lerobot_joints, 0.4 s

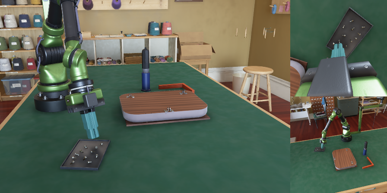R joints 52 25 -19 123 31 20 -46, 159 -384 40, 16 -28 -95, -87 -49 0, 2. Camera 200 -1078 375, 15 94 -32, 99 -16 -1
{"j1.pos": 52.4, "j2.pos": 24.9, "j3.pos": -18.9, "j4.pos": 122.7, "j5.pos": 31.2, "j6.pos": 20.5, "j7.pos": -46.4, "grip.pos": 2}

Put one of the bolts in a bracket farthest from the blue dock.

{"j1.pos": 51.3, "j2.pos": 19.3, "j3.pos": -13.2, "j4.pos": 119.7, "j5.pos": 21.2, "j6.pos": 31.6, "j7.pos": -60.1, "grip.pos": 4}
